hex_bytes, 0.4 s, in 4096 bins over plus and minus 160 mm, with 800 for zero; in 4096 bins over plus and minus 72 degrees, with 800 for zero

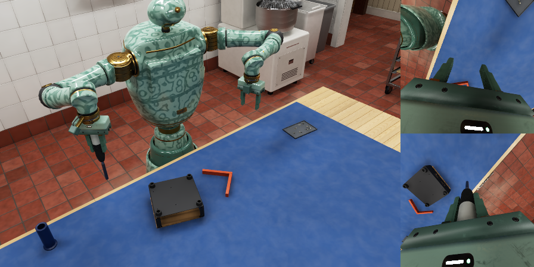R -385 697 902, 0 100 -1, -100 0 6, 30. L 188 785 1298, -1 100 0, 80 1 -60, 62. Base. Camera 1008, -3 59 81, 100 5 0

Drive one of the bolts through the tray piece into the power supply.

4FF4A57808D58A1601FFBB0BA9E9C18028015CC4ED800800800
